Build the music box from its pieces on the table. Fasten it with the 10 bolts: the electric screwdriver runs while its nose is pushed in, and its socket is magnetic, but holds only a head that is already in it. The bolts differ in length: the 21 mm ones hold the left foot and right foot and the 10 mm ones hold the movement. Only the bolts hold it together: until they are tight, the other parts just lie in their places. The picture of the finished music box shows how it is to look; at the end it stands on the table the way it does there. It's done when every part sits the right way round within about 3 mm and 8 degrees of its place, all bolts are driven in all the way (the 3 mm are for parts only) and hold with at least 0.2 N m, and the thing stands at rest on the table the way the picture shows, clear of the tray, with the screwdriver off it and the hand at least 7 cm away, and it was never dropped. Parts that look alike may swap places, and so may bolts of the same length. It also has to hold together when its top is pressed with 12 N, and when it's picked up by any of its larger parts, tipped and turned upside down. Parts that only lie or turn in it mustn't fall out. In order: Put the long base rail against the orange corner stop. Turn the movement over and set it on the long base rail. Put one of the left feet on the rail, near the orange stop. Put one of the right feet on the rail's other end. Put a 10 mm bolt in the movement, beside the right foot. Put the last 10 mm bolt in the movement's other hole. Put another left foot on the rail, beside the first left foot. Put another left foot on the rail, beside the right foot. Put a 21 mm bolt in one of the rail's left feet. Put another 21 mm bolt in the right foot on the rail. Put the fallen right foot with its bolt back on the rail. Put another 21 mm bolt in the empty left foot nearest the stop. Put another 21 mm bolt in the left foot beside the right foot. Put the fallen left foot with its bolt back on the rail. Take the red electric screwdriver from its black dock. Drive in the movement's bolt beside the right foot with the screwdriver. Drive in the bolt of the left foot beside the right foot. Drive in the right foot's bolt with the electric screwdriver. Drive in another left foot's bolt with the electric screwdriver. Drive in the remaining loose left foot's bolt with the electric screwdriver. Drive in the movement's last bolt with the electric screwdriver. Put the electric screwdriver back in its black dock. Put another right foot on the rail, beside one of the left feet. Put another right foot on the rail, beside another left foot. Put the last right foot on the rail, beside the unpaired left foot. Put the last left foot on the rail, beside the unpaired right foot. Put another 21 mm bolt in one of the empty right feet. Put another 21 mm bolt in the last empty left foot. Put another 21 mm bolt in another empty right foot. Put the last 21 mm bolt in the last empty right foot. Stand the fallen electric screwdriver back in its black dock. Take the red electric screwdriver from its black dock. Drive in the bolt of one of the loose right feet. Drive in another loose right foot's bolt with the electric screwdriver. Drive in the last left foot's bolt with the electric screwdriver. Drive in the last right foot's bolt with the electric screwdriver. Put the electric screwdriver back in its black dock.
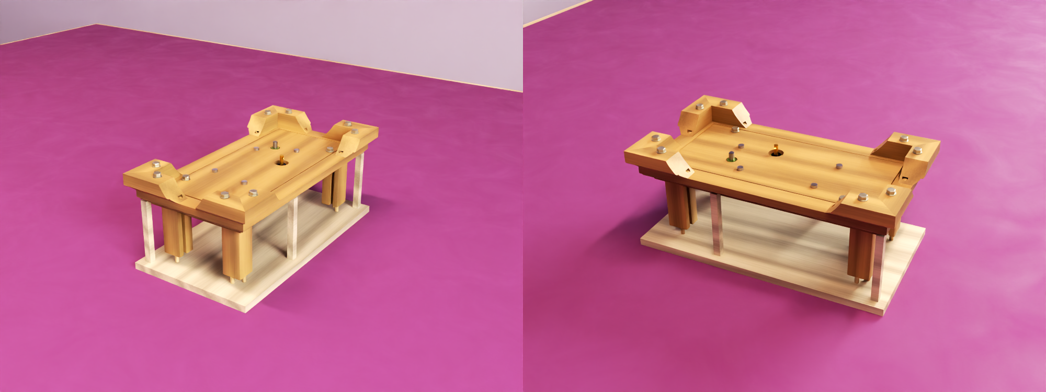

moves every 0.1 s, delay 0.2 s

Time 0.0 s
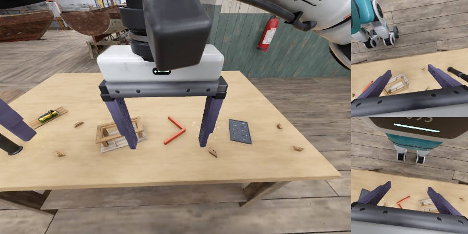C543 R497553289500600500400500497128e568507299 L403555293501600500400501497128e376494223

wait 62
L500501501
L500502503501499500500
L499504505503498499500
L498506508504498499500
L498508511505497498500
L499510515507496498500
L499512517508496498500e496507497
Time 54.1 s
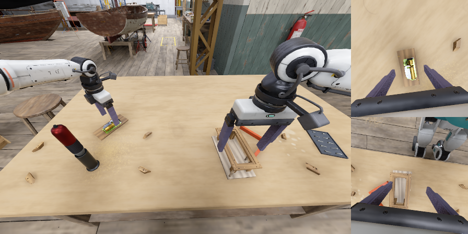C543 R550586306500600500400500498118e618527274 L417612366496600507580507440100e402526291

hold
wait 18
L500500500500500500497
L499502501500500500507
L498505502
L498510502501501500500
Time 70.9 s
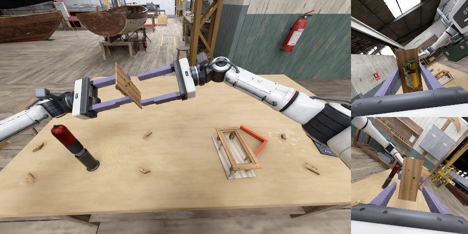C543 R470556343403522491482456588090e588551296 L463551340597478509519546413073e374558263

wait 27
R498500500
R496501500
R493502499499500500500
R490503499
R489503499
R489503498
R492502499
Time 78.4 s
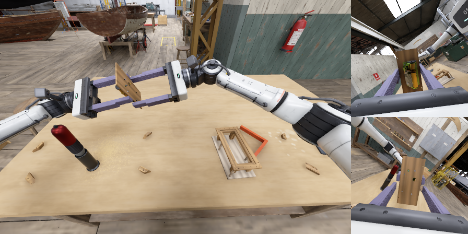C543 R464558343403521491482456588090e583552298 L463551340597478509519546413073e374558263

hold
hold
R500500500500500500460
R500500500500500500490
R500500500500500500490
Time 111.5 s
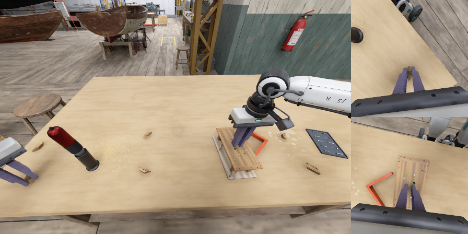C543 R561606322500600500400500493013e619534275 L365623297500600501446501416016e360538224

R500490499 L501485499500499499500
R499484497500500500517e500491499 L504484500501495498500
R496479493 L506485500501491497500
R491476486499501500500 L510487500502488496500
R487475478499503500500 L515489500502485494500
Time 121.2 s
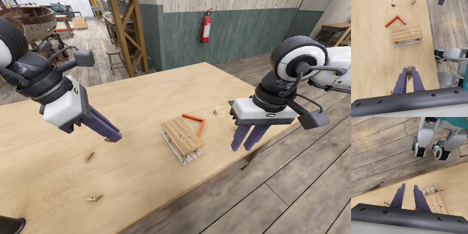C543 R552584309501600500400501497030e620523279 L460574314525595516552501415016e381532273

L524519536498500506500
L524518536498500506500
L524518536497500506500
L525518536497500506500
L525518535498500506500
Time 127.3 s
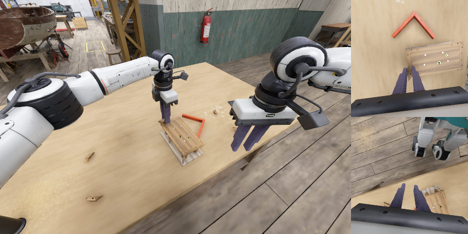C543 R552584309501600500400501497030e620523279 L489603358499600501552501415016e439537302

L500500499
L501500500
L501501501
L500501501
L499501500
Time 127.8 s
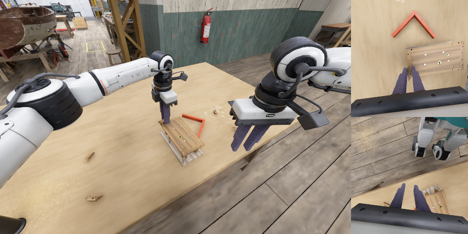C543 R552584309501600500400501497030e620523279 L489603358499600501552501415016e439537302

hold
L500502500
hold
L500503500
hold
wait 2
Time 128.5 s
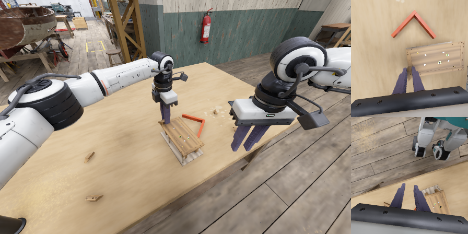C543 R552584309501600500400501497030e620523279 L489604358500600500552501415016e439537302

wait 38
L500502501500500500515
L500502501500500500509
hold
hold
hold
hold
hold
L500498499
L500495500
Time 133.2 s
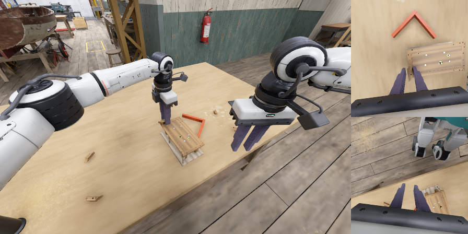C543 R552584309501600500400501497030e620523279 L489604358500600501552501415025e439538302

L498489499
L495483498500499500517
L486482493500497500500
L477486486500494500500
L467492480500492500500
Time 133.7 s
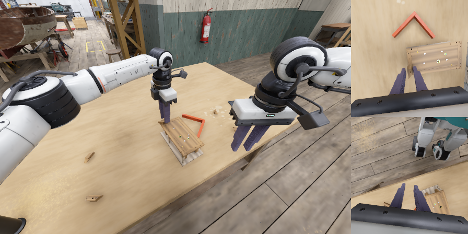C543 R552584309501600500400501497030e620523279 L487599357500600501553501415025e434534301

L460499475499490500500
L456503473499489500500
L455505472499489500500
L455505472499490500500
L456505472498490500500
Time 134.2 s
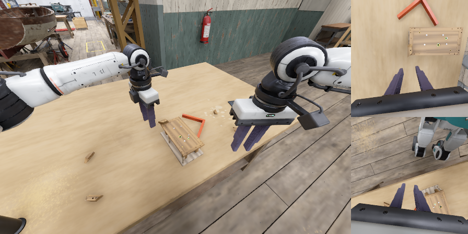C543 R552584309500600500400500497030e620523279 L467597345499600502567502426042e407535294

L456505472498489500500
L456504472499489500500
L456504472499489501500
L457505473499489501500
L457505473499489500500
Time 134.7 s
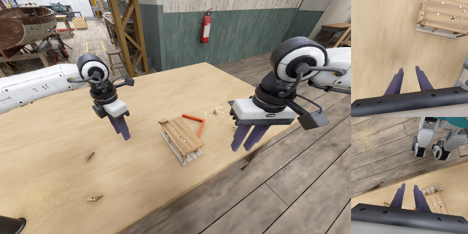C543 R552584309500600500400500497030e620523279 L443599329500600501581501441042e385537277

L456505473499489500500
L456504473499489500500
L456504473499490500500
L456504473499490500500
L456504474499489501500
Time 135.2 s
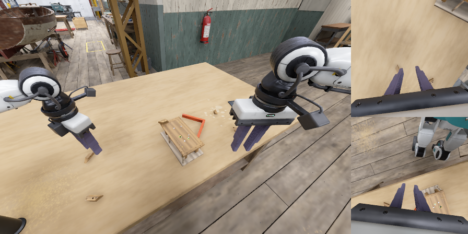C543 R552584309500600500400500497030e620523279 L419601314500600501591501459042e370538253

L456504474499489501500
L456504473500489500500
L456504472500489500500
L457504472499490500500
L456505473499490501500e500499460
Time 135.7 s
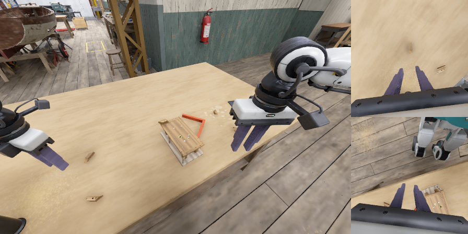C543 R552584309500600500400500497030e620523279 L395603299500600501598500479042e364537227

L455505473500489501500
L455504473500489500500e504500464
L456504473500489500500
L456505473499489501500
L455505472499489501500e506500476
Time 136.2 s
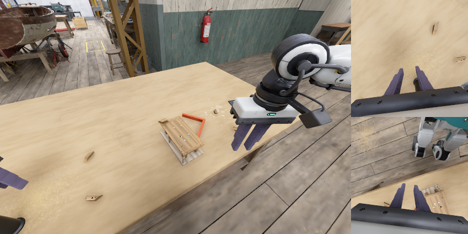C543 R552585307501600500400501498030e620524276 L371606283500600500600500497042e365536207

L455505472500490500500
L456505473500490500500
L456504474500489501500
L456504474500489501500e503501491
L456504474499489501500
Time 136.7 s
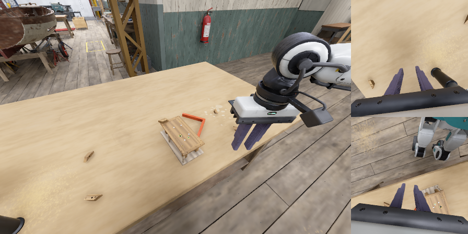C543 R552584307501600500400501498030e620524276 L347608268500600500598500517042e368534196

L456504474500489501500
L456505473500490501500
L457505474500490501500e498503504
L464507479500491501500
L472510484500493501500
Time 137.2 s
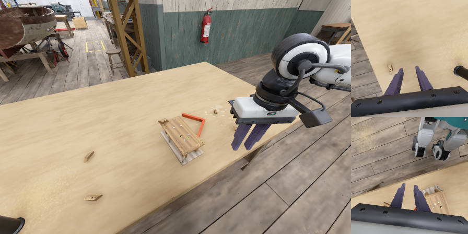C543 R552584307501600500400501498030e620524276 L322611253500600500593500537042e368535196

L483510490
L493508496499499501500
L498505499
hold
hold
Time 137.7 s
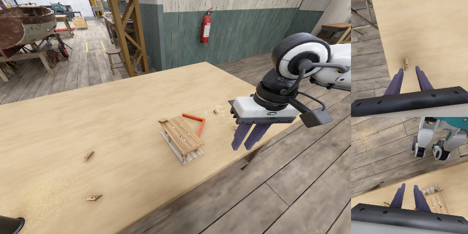C543 R552584307501600500400501498030e620524276 L312615247500600499589501545042e367536198

hold
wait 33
L499500500500500500490
L497501500500502500500
L495504500500505500500
L494508500500506500500
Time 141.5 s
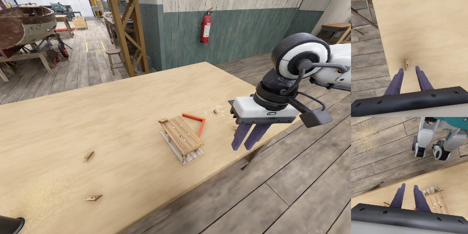C543 R552584307501600500400501498030e620524276 L311616247499600499590501544042e367536199

L495511501500505500500
L497511500500503500500
L499510500
L500507500
L500504500
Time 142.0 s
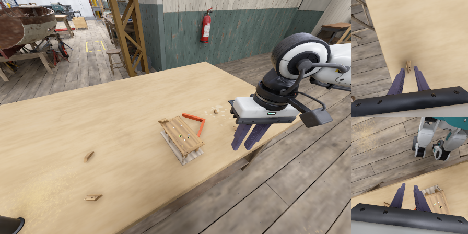C543 R552584307501600500400501498030e620524276 L309621247500600499593501537032e366537202

L500502500
hold
hold
L500500500500500500478
hold
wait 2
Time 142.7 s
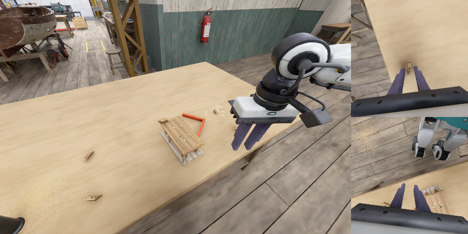C543 R552584307501600500400501498030e620524276 L309622247499600499593501537032e366537202

hold
hold
L500500500500500500494
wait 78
R499500500500500500503 L500499500
R498500502500502502500 L500496500
R497500504500504505500 L500492500
R494500506499506508495 L503487500
R491501509498508511500 L507484503500499499500
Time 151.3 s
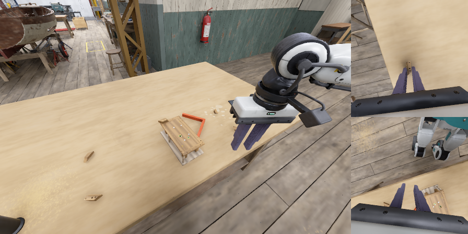C543 R552584307498600500400498500033e621525275 L309621247499600499593501537016e366537202

R490501511498510513500 L516484508500497497500
R489501511498511514500 L526485514500495495500
R488500511497511514500 L536487519500493493500e501501497
R488500512496511514500 L543489523500493491500
R488499512496511514500 L545490525500492491500
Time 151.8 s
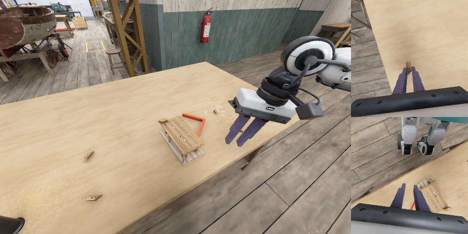C543 R547585312476597498404477518028e625529271 L318613252504600500590497543016e367535199

R489499511495510514500 L545490525499492491500
R489499511495510514500 L546490525499492491500e498503505
R489499512495510513500 L546490525499492491500
R489499512494510513500 L545490524499493491500
R488498512493509514500 L545490524499493491500
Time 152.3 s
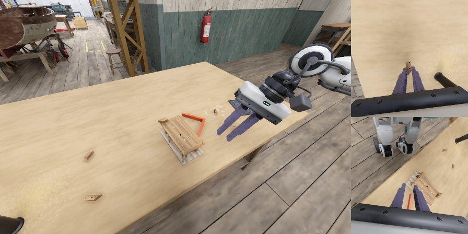C543 R541584319451587497419456539028e627534269 L343607265519598500581484556016e367535201

R489498512493509514500e501506499 L545490524498492491500
R490498512492509514500 L545490523498492491500e497503512
R490498512492508514500e500508500 L545490524498493492500
R490498512492507514500 L545489524498493492500e497505514
R490497512491507513500 L545488524498493491500
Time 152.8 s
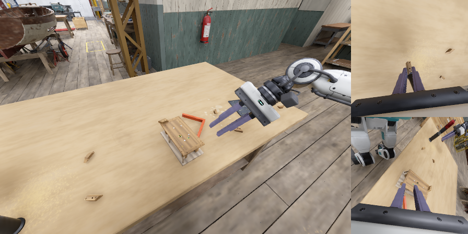C543 R535584326430571496440445558028e627539268 L368602278534594501569474567016e365537206

R489499511490507513500e497509504 L544489524497493491500
R489497511491507514500 L544489525497493491500
R491498511490506514500 L545490524497493491500
R491498512490505514500 L545490524497493491500
R491497512489505513500 L545489524496493491500
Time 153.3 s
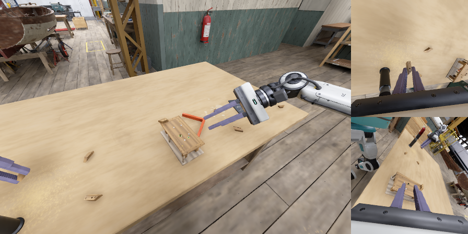C543 R530582332413550495464444575028e625544271 L392595292548587501555469577016e364537217

R491497512489505513500 L545489524496493491500
R491497512489504514500 L545489524496493492500
R491497512489503514500 L544489524496493492500
R492497511489503513500 L544488524496494491500e503499526
R492497511489502513500 L545488524496494491500
